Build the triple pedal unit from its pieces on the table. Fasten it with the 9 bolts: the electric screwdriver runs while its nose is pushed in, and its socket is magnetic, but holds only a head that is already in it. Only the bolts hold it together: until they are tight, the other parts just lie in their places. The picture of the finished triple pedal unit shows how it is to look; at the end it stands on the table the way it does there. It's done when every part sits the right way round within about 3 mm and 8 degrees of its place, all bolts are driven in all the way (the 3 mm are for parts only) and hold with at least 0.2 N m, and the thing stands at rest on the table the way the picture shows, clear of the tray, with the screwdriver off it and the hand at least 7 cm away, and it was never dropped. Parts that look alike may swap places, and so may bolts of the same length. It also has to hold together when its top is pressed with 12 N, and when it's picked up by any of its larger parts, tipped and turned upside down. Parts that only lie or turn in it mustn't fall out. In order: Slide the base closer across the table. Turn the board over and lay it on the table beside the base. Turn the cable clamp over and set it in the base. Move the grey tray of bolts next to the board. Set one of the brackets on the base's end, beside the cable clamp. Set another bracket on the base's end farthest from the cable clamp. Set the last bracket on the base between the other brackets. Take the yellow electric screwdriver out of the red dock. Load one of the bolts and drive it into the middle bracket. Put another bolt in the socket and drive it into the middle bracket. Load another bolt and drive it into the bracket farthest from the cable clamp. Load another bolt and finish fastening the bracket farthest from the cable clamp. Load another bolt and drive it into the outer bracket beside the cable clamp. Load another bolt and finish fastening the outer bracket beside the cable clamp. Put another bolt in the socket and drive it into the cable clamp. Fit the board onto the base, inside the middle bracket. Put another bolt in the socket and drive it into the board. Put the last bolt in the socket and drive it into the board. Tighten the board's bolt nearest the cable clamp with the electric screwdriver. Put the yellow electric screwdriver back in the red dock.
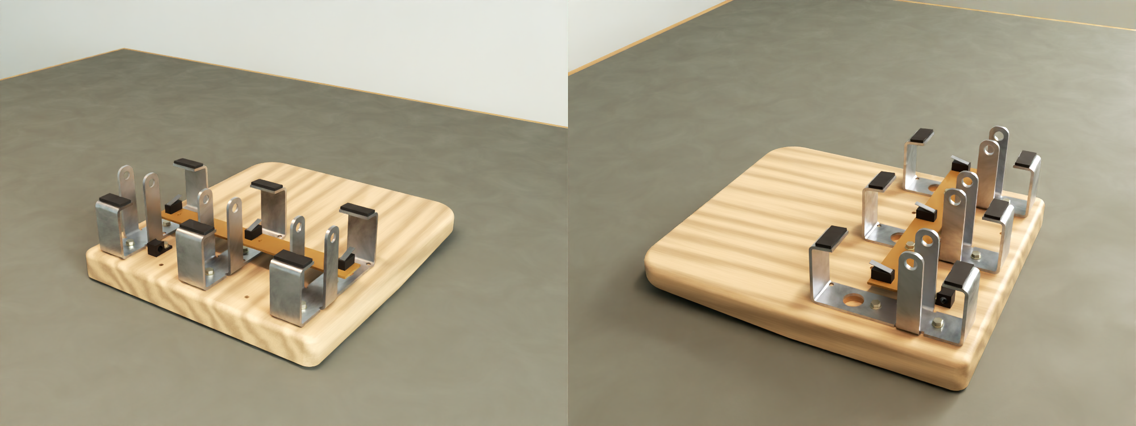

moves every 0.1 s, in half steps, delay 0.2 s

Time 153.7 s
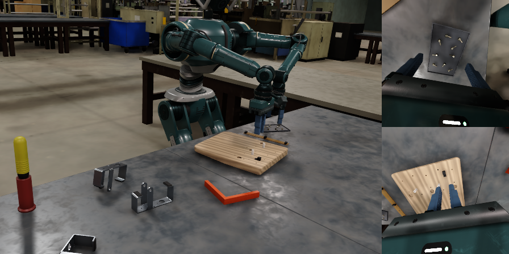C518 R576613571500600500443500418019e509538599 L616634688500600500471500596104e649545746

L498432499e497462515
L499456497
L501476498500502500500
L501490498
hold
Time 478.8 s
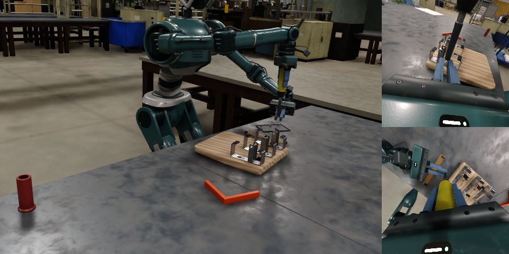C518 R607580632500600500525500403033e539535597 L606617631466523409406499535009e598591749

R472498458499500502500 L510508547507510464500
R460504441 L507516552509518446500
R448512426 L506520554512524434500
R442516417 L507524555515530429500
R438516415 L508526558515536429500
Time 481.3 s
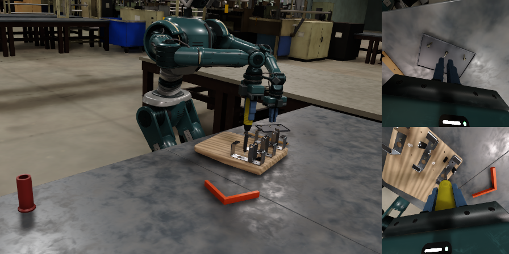C518 R565599571500600500525500403033e489545565 L615639690500600500591500541009e607564762

hold
hold
hold
hold
hold
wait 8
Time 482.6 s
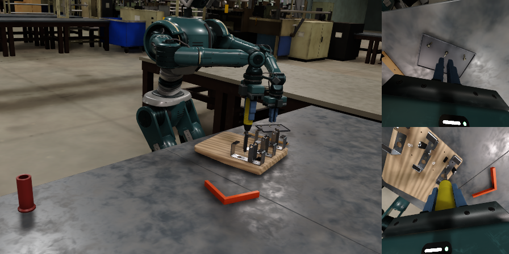C518 R565599571500600500525500403033e489545565 L615639690500600500591500541009e607564762

hold
hold
hold
hold
hold
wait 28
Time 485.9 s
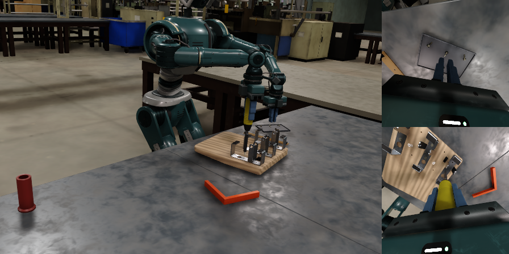C518 R565599571500600500525500403033e489545565 L615639690500600500591500541009e607564762

hold
hold
hold
hold
hold
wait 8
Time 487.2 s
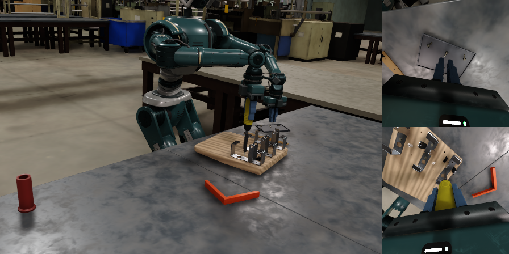C518 R565599571500600500525500403033e489545565 L615639690500600500591500541009e607564762

hold
hold
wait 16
R499502502 L500506500
R499506502 L500512500500498500500
R499510502 L498524499500496500500
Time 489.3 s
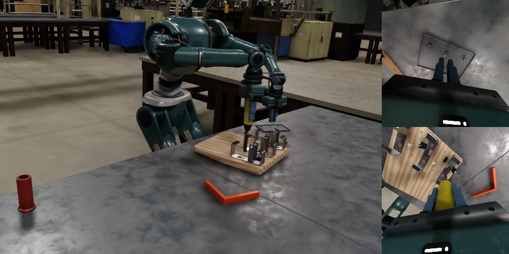C518 R565599571500600500525500403033e489545565 L615639690500600500591500541009e607564762

R499510502 L498530499
R499510502 L497528501
R499508502 L500520500
R499508502 L500512500
R500506500 L500506500500500500491
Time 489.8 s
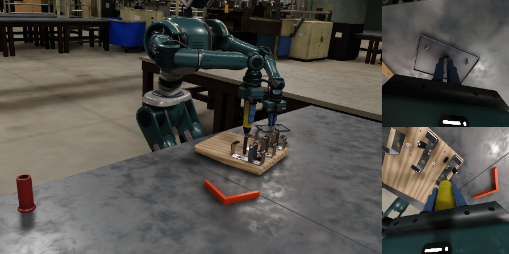C518 R565602571500600500525500403033e489546565 L615645690500600500590500543009e607567761

R500506500
R501506498
hold
L500500500
hold
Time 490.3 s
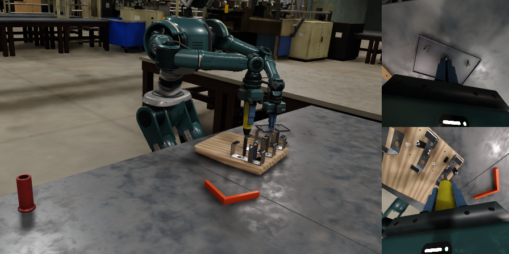C518 R565604571500600500525500403033e489547565 L615647690500600500590500543003e607568760

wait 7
R498504499
R499502497
hold
R499502494
hold
R500504500
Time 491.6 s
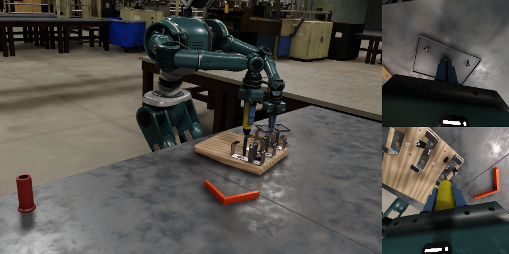C518 R564603571500600501525501403033e489547565 L615647690500600500590500543003e607568761

R501502503
hold
R500500500
hold
hold
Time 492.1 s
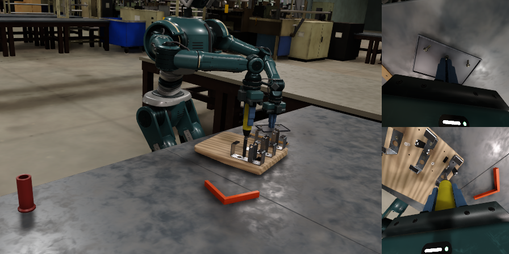C518 R564604571500600500525500403033e489547565 L615647690500600500590500543003e607568761

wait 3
R500504500
R500508500
R500508500
R500510500
R500512500
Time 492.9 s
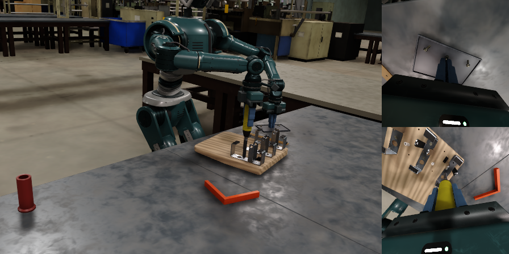C518 R564605571500600500525500403033e489548565 L615647690500600500590500543003e607568761

R500512500
R500512500
R500512500
R500512500
R500514500
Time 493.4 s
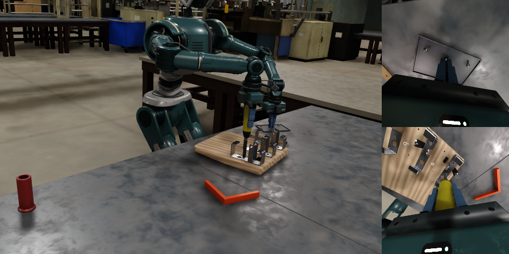C518 R565606571500600500525500403033e489548565 L615647690500600500590500543003e607568761

hold
hold
R498514499
hold
R500514500
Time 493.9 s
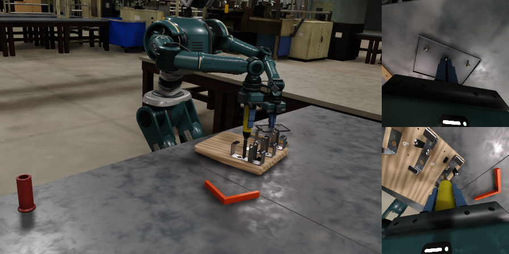C518 R565606571500600500525500403033e489548566 L615647690500600500590500543003e607568761

R500514500
hold
R498514499
hold
R500514500
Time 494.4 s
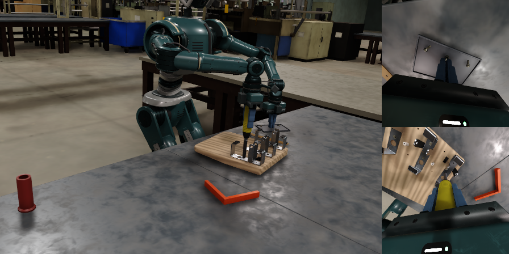C518 R565607571500600500525500403033e489548566 L615647690500600500590500543003e607568761

R500514500
R500516500
hold
hold
hold
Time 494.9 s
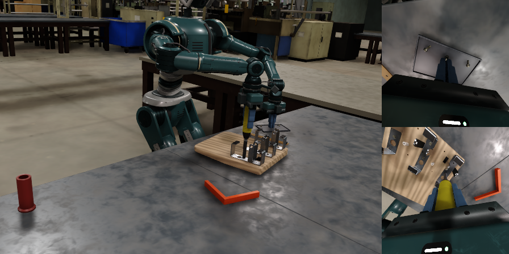C518 R565607571500600500525500403033e489548566 L615647690500600500590500543003e607568761

hold
hold
hold
hold
hold
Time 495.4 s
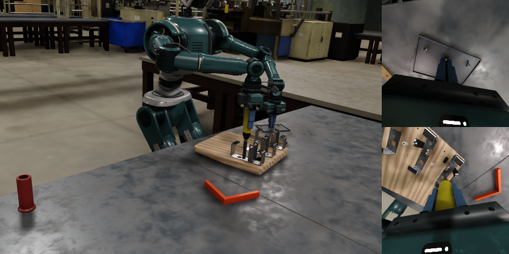C518 R565607571500600500525500403033e489548566 L615647690500600500590500543003e607568761

hold
hold
Re496560507
hold
hold
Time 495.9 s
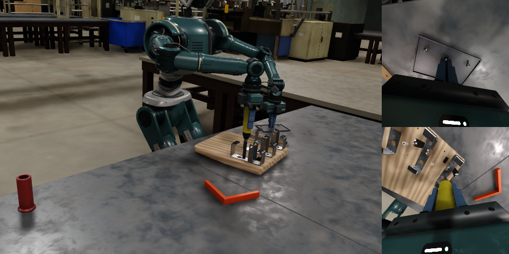C518 R565607571500600500525500403033e489548566 L615647690500600500590500543003e607568761

hold
hold
hold
hold
hold
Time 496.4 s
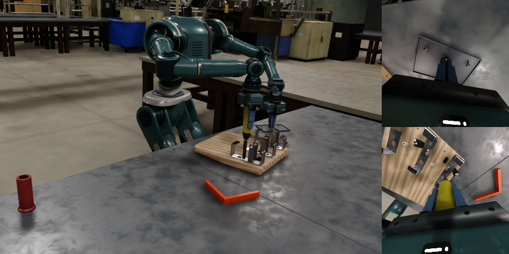C518 R565607571500600500525500403033e489555566 L615647690500600500590500543003e607567760

hold
R500510500 L501496498
R500506500 L501488498499498502500
R498492499 L500476493496492502500
R500478500 L495468485492484505500
R502460504 L493468470485468509500
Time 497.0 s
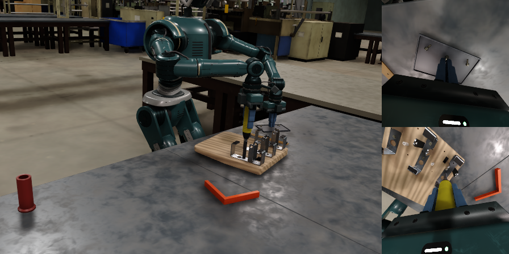C518 R565607571500600500525500403033e489555566 L615645690500600499590501544003e607567761

R507440512 L492470457476452515500
R519438529 L490476446471440522500
R534446546 L490478439470434528500
R547454564 L492478435471434534500
R554460575 L492476435471434538500e497514501
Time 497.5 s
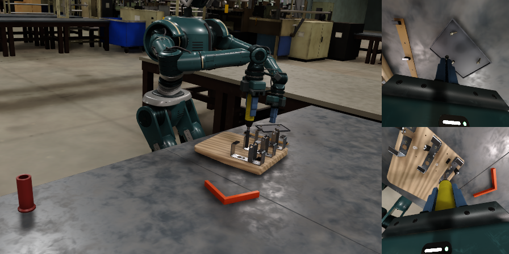C518 R567595575500600500525500403033e491552566 L613637679491597478564522574003e606567763

R557466582e571484522 L490476434473436542500
R557468582 L492476435475438546500e495520497
R559466581 L489476436476442551500
R561464582e574466541 L489474436478446552500
R559472581 L488478437479450558500
